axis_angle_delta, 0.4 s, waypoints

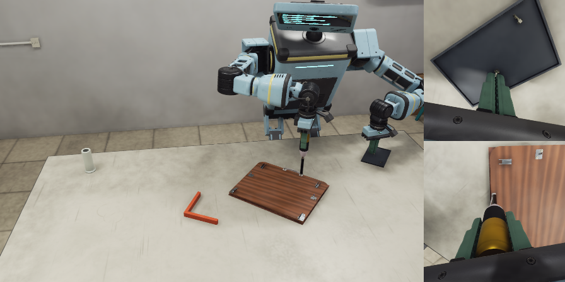R 511 -127 176, 0 1 -100, 89 -46 -1, 35. L 363 241 15, 0 0 -100, 15 -99 0, 2. Base. Camera 1791 -573 995, -85 6 -52, 8 100 -3

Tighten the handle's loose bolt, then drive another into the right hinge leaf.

right position: -1.4 -1.7 2.0; gripper: 2.5
left position: 0.0 0.0 -0.1; gripper: 0.0
base: 0.0 0.0 0.0
